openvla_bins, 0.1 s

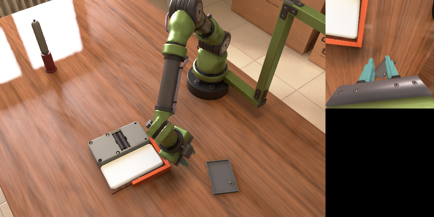R 72 145 983, 36 42 83, 50 -84 21, 32. Camera 912, 0 -65 -76

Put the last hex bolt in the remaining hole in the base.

131 129 128 123 119 118 86
